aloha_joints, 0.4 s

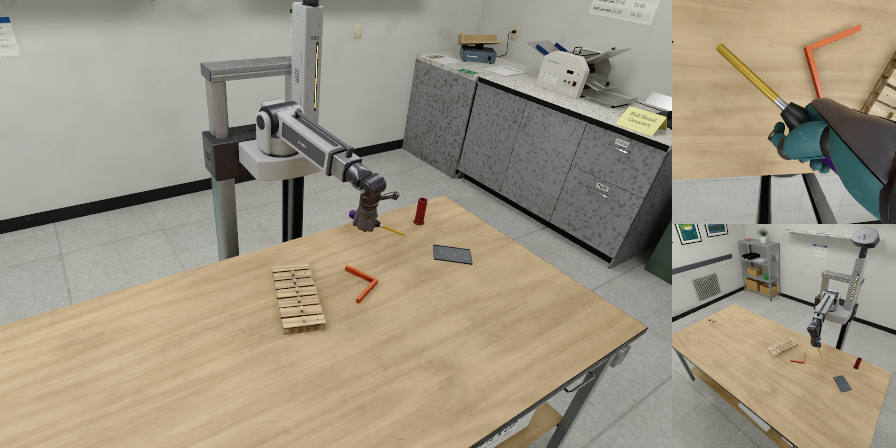R joints -9 83 44 11 -99 47, 482 144 908, -68 47 -56, 42 -38 -82, 0, tips 36 64 103, 19 31 74, 5 29 74, -8 26 68, -20 27 68. Torso joints 675. Base. Camera 1591 -749 1815, -69 47 -55, 53 85 6
[-0.155, 1.452, 0.044, 0.191, -1.725, 0.816, 0.00, 0.036, 0.064, 0.103, 0.019, 0.031, 0.074, 0.005, 0.029, 0.074, -0.008, 0.026, 0.068, -0.020, 0.027, 0.068, 0.675, 0.000, 0.000, 0.000]

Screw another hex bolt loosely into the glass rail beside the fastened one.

[-0.222, 1.397, 0.085, 0.485, -1.746, 1.010, 0.00, 0.034, 0.066, 0.102, 0.021, 0.030, 0.068, 0.005, 0.029, 0.074, -0.008, 0.027, 0.062, -0.018, 0.028, 0.054, 0.675, 0.000, 0.000, 0.000]
